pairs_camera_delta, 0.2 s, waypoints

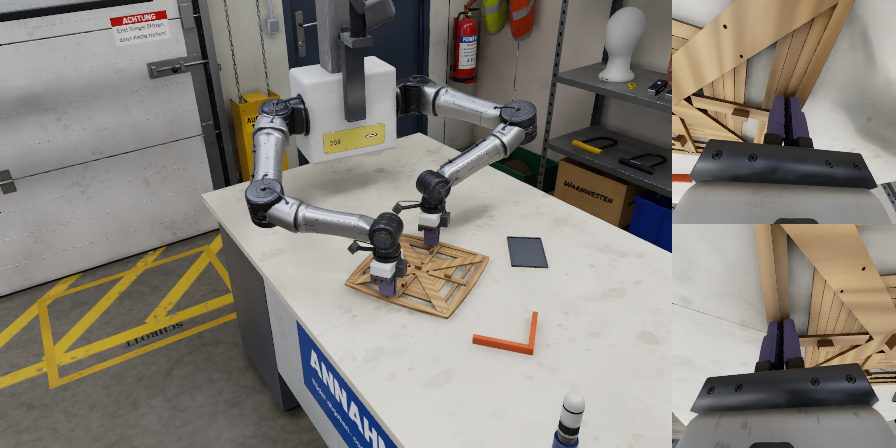R 132 167 1416, 7 86 51, 43 -48 76, 5. L 277 45 1606, 6 86 51, 44 -48 76, 5. Base. Camera 896, -6 -86 -51

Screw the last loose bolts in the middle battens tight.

R: position x=+5 y=-2 z=+5 rotation rx=+1.7 ry=+24.1 rz=+14.2 grip=+1 | L: position x=+5 y=-3 z=+5 rotation rx=+1.7 ry=+24.1 rz=+14.2 grip=+1 | base forward=+0 left=+0 turn_left=+0.0
